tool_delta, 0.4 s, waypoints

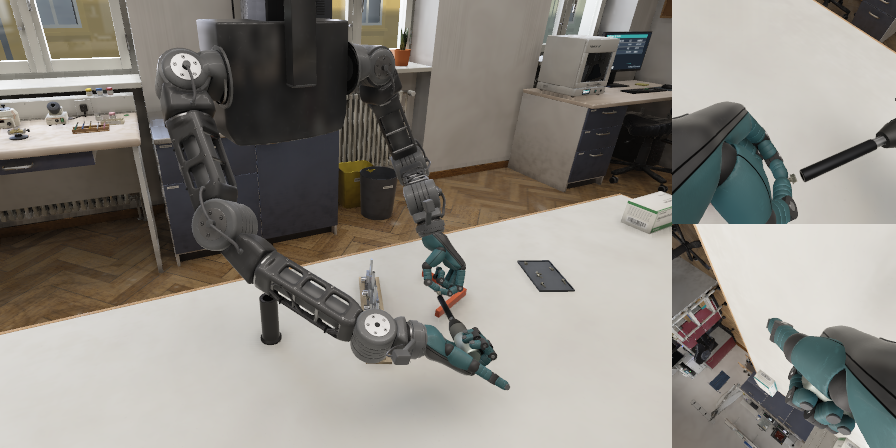R 292 505 562, 86 -50 10, 50 86 -10, 0, tips 65 95 80, 22 33 67, 5 31 61, -11 32 66. L 228 570 761, -37 73 -57, -92 -36 13, 0, tips 18 -40 106, 19 -54 108, 6 -44 68, -10 -41 60. Base. Camera 685, 1 46 89, 100 -1 0

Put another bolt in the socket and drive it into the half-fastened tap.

R500500500500500499500t498501500i500502495m500504496r500503495 L503499502500500500500t500499499i500502499m500500500r500500500 B501500500
